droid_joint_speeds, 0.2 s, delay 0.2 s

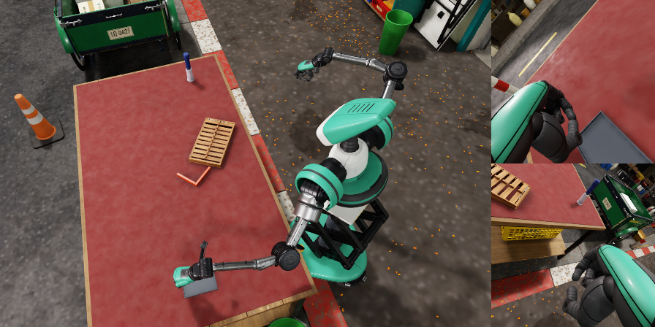R joints -13 110 28 104 103 -53 9, 538 -347 264, 0 0 -100, 97 26 0, 2, tips 18 34 106, 18 59 108, 6 43 74, -10 40 66, -21 39 59. L joints -13 51 65 76 51 -70 -10, 281 790 93, 3 2 -100, -75 -66 -3, 0, tips 18 -39 106, 19 -52 107, 7 -43 71, -10 -40 63, -22 -39 57. Torso joints 202. Base. Camera -215 919 1579, 39 -41 -83, -74 -67 -2

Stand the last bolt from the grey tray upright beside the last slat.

[0.01, 0.00, 0.00, 0.01, -0.01, 0.00, 0.01, 0.98, 0.000, 0.000, 0.000, 0.000, 0.000, 0.000, 0.000, 0.000, 0.000, 0.000, 0.000, 0.000, 0.000, 0.000, 0.000, 0.00, 0.00, 0.00, -0.01, 0.00, 0.00, -0.01, 1.00, 0.000, 0.000, 0.000, 0.000, 0.000, 0.000, 0.000, 0.000, 0.000, 0.000, 0.000, 0.000, 0.000, 0.000, 0.000, 0.000, 0.173, -0.100, 0.00]
